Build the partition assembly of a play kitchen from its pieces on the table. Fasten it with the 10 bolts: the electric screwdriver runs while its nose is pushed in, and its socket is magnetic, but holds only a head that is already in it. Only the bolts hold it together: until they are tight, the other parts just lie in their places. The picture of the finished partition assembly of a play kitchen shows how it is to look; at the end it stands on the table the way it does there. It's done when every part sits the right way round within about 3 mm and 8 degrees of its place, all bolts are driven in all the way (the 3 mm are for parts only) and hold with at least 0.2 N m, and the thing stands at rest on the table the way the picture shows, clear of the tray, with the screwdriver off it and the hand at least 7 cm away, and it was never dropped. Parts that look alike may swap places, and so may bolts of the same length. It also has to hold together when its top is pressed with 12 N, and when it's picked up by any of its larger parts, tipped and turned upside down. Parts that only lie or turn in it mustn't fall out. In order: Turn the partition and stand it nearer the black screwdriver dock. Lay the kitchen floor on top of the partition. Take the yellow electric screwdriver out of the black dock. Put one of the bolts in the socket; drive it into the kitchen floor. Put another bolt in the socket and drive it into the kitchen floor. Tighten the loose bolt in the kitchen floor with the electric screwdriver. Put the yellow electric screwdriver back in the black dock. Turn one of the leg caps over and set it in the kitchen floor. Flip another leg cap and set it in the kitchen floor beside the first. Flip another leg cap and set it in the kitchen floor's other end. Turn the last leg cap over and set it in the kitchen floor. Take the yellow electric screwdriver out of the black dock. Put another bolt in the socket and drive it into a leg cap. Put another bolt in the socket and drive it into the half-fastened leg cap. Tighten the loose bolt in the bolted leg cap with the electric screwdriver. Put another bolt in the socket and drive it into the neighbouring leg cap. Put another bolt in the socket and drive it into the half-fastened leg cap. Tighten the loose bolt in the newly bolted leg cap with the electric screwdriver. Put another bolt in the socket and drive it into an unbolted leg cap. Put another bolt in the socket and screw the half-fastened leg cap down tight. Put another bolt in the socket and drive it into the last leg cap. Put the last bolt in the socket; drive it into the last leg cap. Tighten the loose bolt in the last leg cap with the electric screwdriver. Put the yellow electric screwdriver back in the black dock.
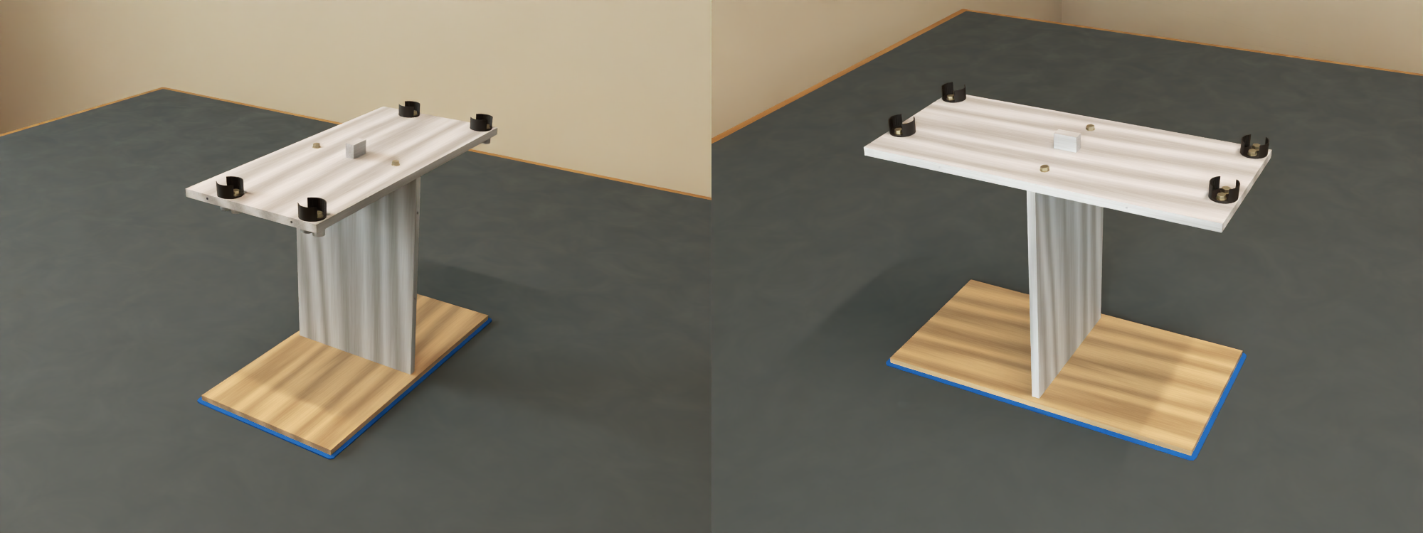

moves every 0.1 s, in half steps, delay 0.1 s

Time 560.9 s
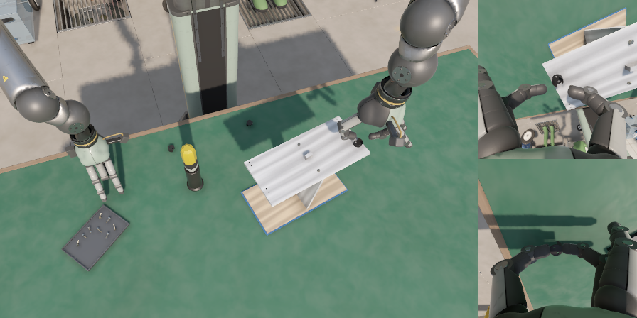C561 R411709359503600497536496407016t500481628i523582643m500514630r477591639e359605407 L573661356496600500400496495033t500526629i523397629m500476630r477398629e604552415

R544462500504506480500 L484484512514476497500
R552456501504508476500 L474484515523464497500
R555452500505508474500 L468484519528454497500
R556450501508508473500 L464486522531448494500
R556450501508508473500 L462488523533446495500e445508456
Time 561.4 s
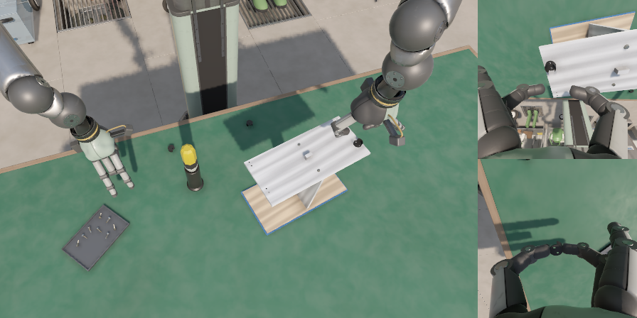C561 R424698359524597500529493405015t500481628i523582643m500514630r477591639e357601406 L567657359496598517407503463035t500527628i523397629m500474630r477398629e596553407

R556448503506508472500 L461488524535444496500e441502459
R555448504508506473500 L464486523535444494500e442496464
R555448504508506473500 L464488523534446493500e446500468
R556446501508508473500 L464488523534446493500e451504472
R556448503509508474500 L465492524535446496500e459512478
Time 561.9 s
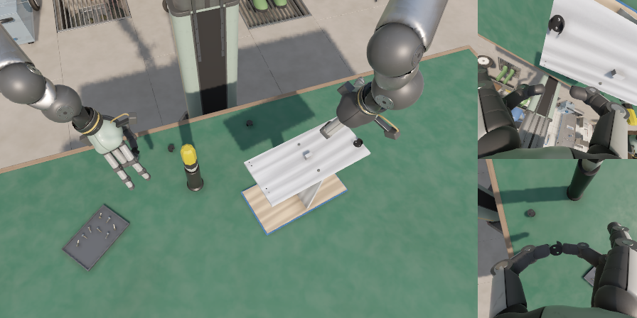C561 R438686359545589504522493403015t500481628i523582643m500514630r477591639e357599407 L557654365487590541434523428035t500527628i523397629m500474630r477398629e584552400

R555446504510506472500 L466490522535446496500e466514483
R554446506508506471500 L466490522537446494500e471516485
R552446505510508472500 L466490522537448494500e479518489
R551446507510508472500 L466490522537448494500
R553446508511508470500 L467490521540448493500e496526494
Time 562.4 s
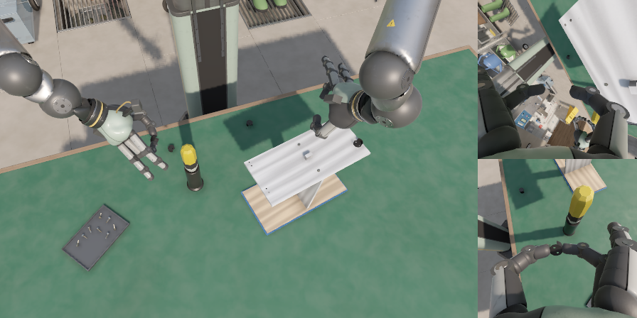C561 R455670359569572507512498401015t500481628i523582643m500514630r477591639e357602409 L546651371463572559483557419035t500527628i523397629m500474630r477398629e578557396

R553448512514508469500e511536514 L470492518542450494500e499524497
R553448514516508468500 L470492518544454495500e508528501
R553452519519508467500 L470494518545454496500e517536505
R554452521520508465500 L472490514547454497500e525540509
R553460528522508464500 L475494513549456497500e531548514
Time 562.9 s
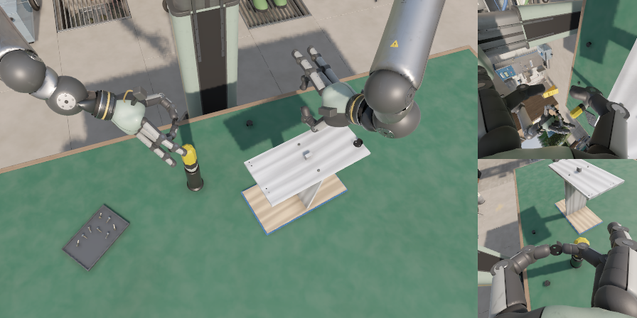C561 R468657362586550510506509401015t500481628i523582643m500514630r477591639e360610413 L537649375441552562516582446036t500527628i523397629m500474630r477398629e581563396

R553466534527508464500 L475494513549458497500e542552523
R552472536530510465500 L474494510550458496500e552556531
R551480538531510468500 L475496511551458498500e558566543
R549488539531508470500 L475498511553460499500e561580555
R545492533526506474500 L476498509553460499500
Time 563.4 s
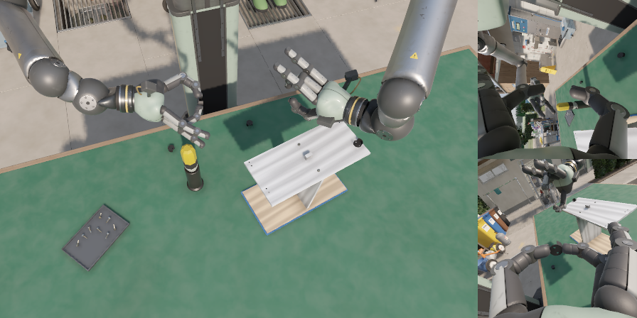C561 R484647371599514510505535407015t500481628i523582643m500514630r477591639e369627426 L528647377417524550531595505036t500527628i523397629m500474630r477398629e597582407

R544496524521506483500 L476498509553460499500e556600581
R543496517511504490500 L477498507553460499500
R540500513504502495500 L476500509553460499500
R536500507 L477502507552460501500
R529498504 L477500507552460501500
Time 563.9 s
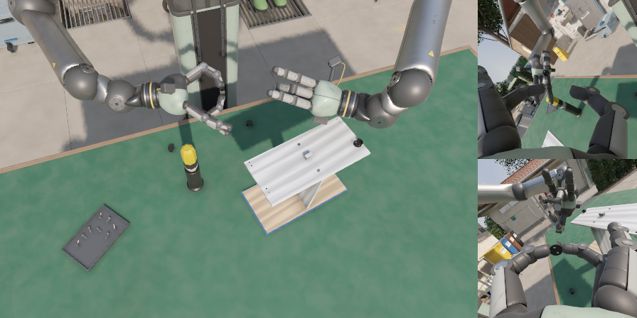C561 R494647376600501508506547412015t500481628i523582643m500514630r477591639e376635430 L522646378404508528522580555036t500527628i523397629m500474630r477398629e607605427

R518498504500500500500 L475500507550462500500
R509498504 L472500505548464499500
L465500504541468501500e492546579
L462500503530476502500
R500500500 L457500499519484502500
